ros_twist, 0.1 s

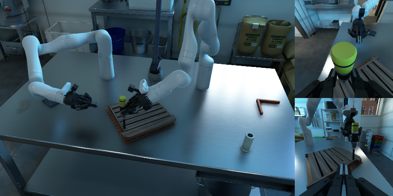R 521 -243 127, 0 99 -16, 100 0 0, 2. L 574 -52 168, 12 -81 -58, -99 -13 -2, 31. Camera 1415 218 914, -78 -15 -61, -19 98 0

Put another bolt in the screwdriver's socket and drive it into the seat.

right_twist: {linear: {x: 0.000, y: 0.000, z: 0.000}, angular: {x: 0.00, y: 0.00, z: 0.00}}
right_gripper: {position: 0.000}
left_twist: {linear: {x: 0.000, y: 0.000, z: 0.000}, angular: {x: 0.00, y: 0.00, z: 0.00}}
left_gripper: {position: 0.000}
